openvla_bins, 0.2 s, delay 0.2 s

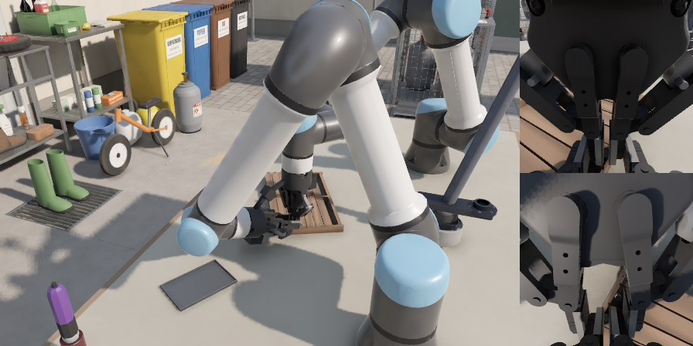R 90 117 1146, -1 88 47, -52 -41 75, 5. L 75 126 1139, 79 5 61, 55 39 -74, 31. Camera 1454, -2 -88 -47

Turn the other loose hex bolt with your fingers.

128 128 128 128 128 128 0 128 128 128 128 128 128 0
